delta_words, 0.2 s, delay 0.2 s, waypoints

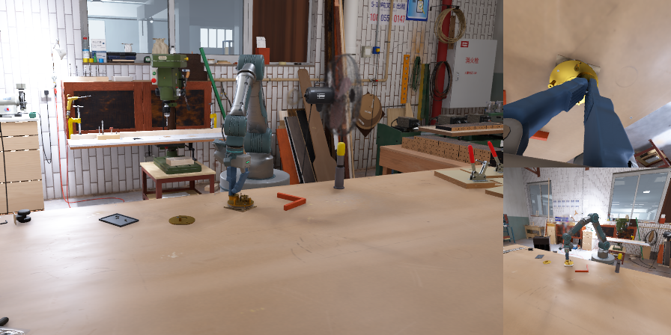R -61 473 1721, -3 100 4, -81 -5 58, 2. Base. Camera 534, 0 22 98, 100 -1 0

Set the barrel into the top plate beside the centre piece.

R right 2 down 1 away 1 tipaway 1 close 2 B500501500
